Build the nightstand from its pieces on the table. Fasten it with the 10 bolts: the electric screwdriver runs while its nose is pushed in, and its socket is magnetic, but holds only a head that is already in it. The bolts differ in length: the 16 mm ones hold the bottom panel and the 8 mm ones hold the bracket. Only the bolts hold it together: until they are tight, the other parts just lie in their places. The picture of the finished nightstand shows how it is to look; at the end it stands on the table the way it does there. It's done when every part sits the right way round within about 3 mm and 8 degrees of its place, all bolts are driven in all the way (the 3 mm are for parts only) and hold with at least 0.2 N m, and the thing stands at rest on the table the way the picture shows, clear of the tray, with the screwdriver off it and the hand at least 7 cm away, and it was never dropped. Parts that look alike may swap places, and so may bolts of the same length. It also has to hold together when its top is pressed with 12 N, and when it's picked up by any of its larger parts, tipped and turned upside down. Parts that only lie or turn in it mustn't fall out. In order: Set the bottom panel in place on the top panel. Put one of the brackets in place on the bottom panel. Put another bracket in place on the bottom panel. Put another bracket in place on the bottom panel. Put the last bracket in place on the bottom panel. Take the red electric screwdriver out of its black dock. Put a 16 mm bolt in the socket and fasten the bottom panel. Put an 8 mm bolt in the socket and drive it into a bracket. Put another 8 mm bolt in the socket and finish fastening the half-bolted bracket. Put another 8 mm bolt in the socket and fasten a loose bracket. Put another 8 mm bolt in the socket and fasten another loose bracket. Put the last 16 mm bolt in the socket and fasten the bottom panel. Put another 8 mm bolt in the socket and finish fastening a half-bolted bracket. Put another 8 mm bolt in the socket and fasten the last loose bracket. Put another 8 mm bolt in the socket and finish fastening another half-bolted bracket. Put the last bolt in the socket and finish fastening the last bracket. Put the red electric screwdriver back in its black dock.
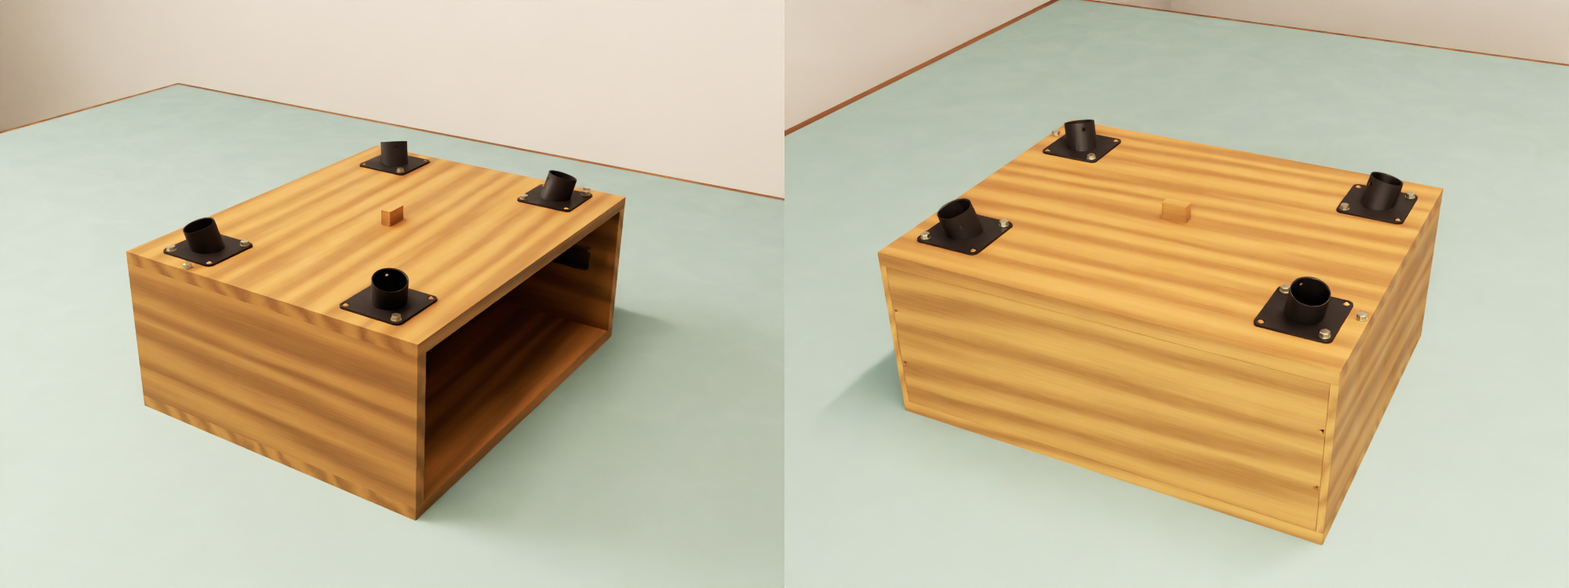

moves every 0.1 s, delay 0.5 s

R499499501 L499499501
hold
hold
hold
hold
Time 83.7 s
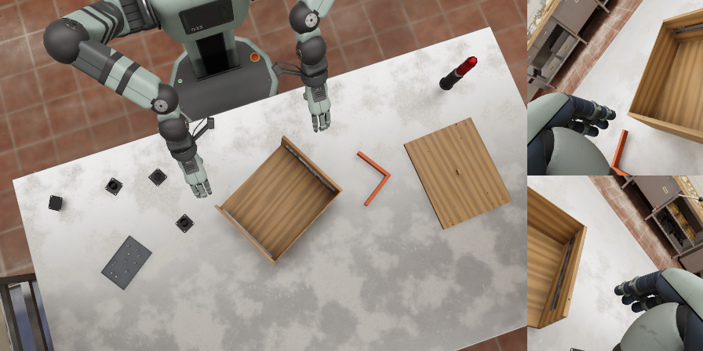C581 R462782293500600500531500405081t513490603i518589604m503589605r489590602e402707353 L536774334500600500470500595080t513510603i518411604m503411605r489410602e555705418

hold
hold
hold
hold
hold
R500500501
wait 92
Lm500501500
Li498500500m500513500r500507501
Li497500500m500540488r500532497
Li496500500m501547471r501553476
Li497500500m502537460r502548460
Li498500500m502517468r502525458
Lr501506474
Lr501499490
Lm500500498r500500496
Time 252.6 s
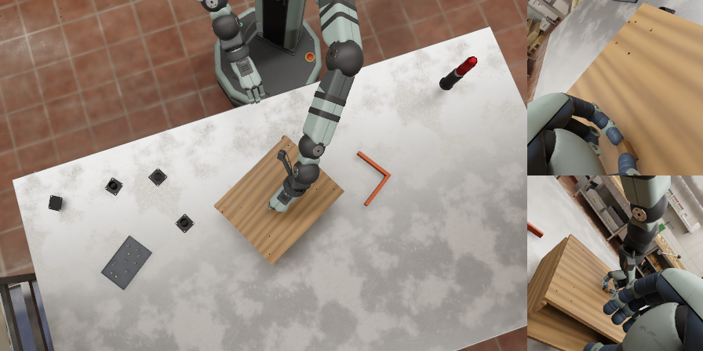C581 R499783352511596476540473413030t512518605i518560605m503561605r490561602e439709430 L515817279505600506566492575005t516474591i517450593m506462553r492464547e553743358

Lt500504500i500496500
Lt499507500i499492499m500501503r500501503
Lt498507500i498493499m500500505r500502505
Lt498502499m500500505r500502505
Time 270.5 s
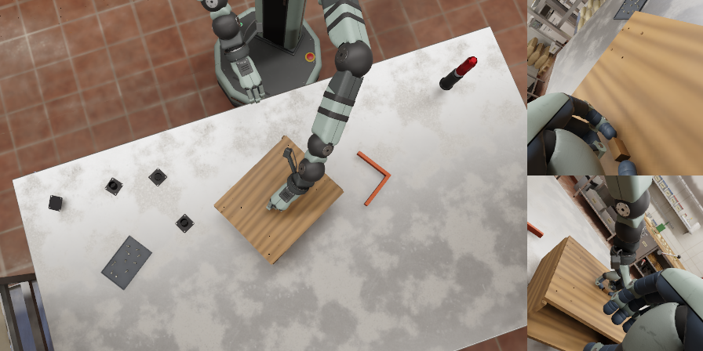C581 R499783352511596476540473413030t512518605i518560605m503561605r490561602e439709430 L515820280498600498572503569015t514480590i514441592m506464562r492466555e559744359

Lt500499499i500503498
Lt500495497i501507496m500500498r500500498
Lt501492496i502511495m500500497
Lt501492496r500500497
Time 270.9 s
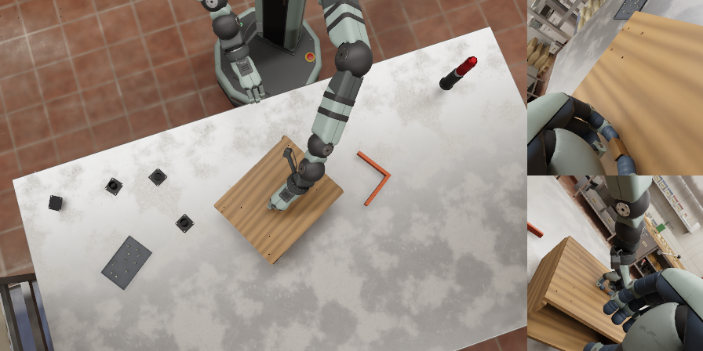C581 R499783352511596476540473413030t512518605i518560605m503561605r490561602e439709430 L515820279498600498572503569007t515475591i515447592m506464562r492466555e559744359

Lt501490496i502511495m500500497
Lm500500497r500500498
Lr500500498
Lm500500497r500500498
Lr500500498
Lm500500497r500500498
Lr500500498
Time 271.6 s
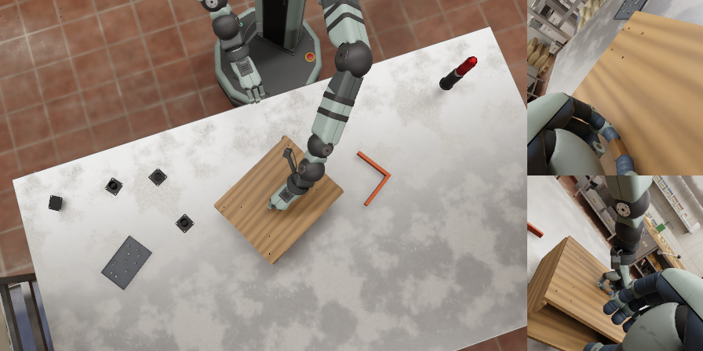C581 R499783352511596476540473413030t512518605i518560605m503561605r490561602e439709430 L515820279498600498572503569006t515475590i515449592m506464559r492466552e559744359

Lm500499498r500499498
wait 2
Lm500499499r500499499
L500498502
L500496502
L500494502r500499499
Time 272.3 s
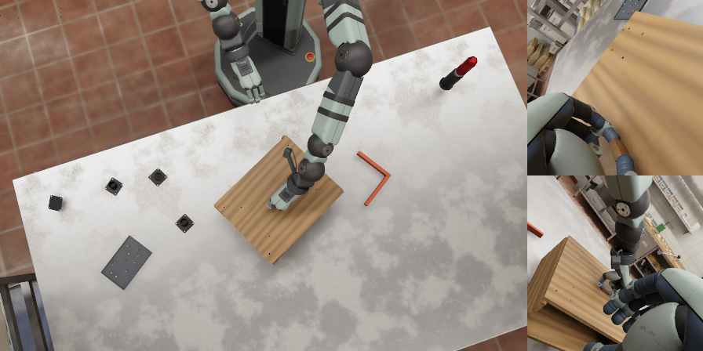C581 R499783352511596476540473413030t512518605i518560605m503561605r490561602e439709430 L515820279498600498572503569006t515475591i515449592m506463553r492466548e559744359

L499492502t501490495
L499490502
L499490502
L499488502
L499489501
L499491501
L500494502
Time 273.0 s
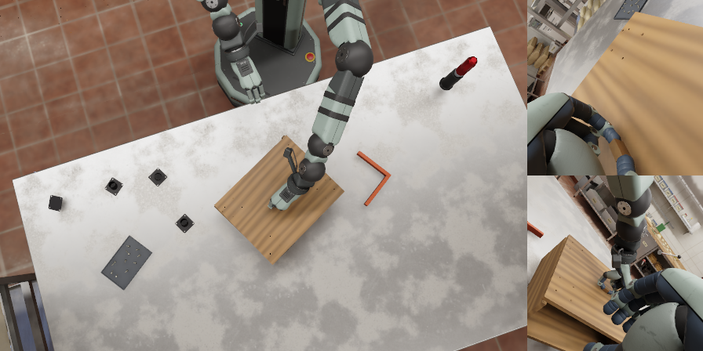C581 R499783352511596476540473413030t512518605i518560605m503561605r490561602e439709430 L515819279498600498572502570007t515475591i515449592m506462552r492464547e559743359

L500495502
L500496502
L499496502
hold
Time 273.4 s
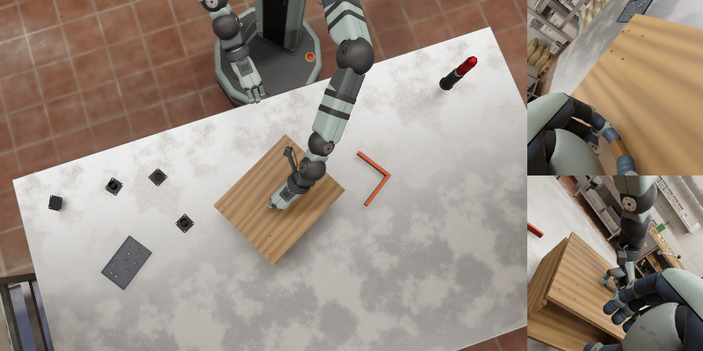C581 R499783352511596476540473413030t512518605i518560605m503561605r490561602e439709430 L515815279498600498572503569007t515475591i515449592m506462552r492464546e560741359

hold
hold
hold
hold
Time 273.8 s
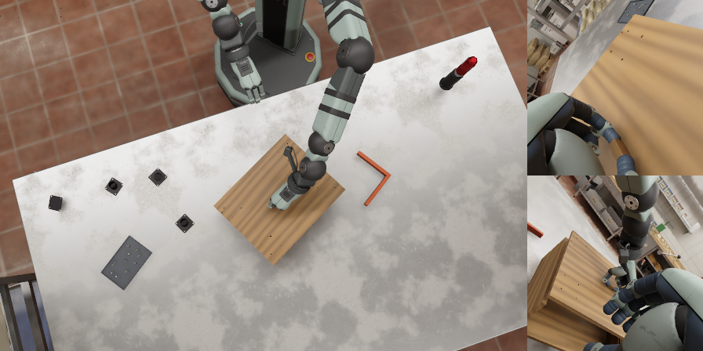C581 R499783352511596476540473413030t512518605i518560605m503561605r490561602e439709430 L515814279498600498572503569007t515475591i515449592m506462552r492464546e560741360

hold
hold
hold
hold
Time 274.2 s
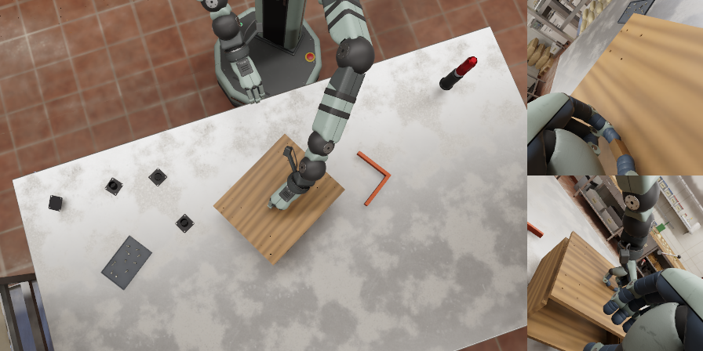C581 R499783352511596476540473413030t512518605i518560605m503561605r490561602e439709430 L515814279498600498572503569007t515475591i515449592m506462552r492464546e559741360

hold
hold
hold
hold
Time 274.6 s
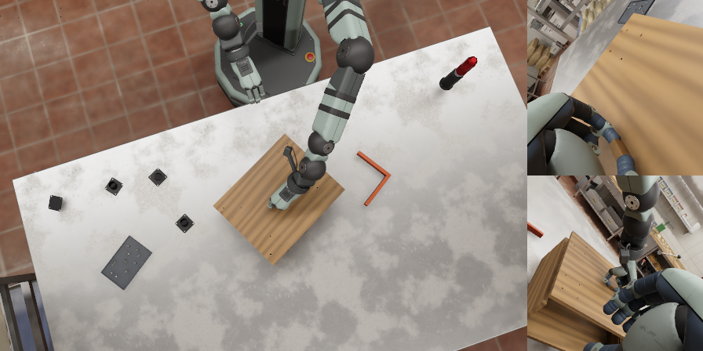C581 R499783352511596476540473413030t512518605i518560605m503561605r490561602e439709430 L515814279498600498572503569007t515475591i515449592m506462552r492464546e559741360

hold
hold
hold
hold
